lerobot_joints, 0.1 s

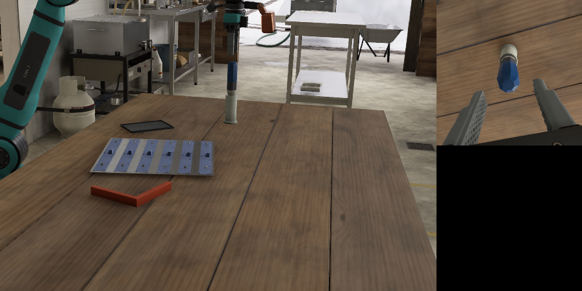R joints -2 17 73 0 89 16, 832 23 247, 0 0 -100, 25 97 0, 55. Base. Camera 712 -1942 502, 4 96 -29, 100 -3 3
{"j1.pos": -1.7, "j2.pos": 17.1, "j3.pos": 73.4, "j4.pos": 0.2, "j5.pos": 89.2, "j6.pos": 16.4, "grip.pos": 50, "forward.pos": 0.0, "left.pos": 0.0, "turn_left.pos": 0.0}

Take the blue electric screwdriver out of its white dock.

{"j1.pos": -1.6, "j2.pos": 17.1, "j3.pos": 75.0, "j4.pos": -0.1, "j5.pos": 87.5, "j6.pos": 16.4, "grip.pos": 50, "forward.pos": -0.1, "left.pos": -0.2, "turn_left.pos": 0.0}
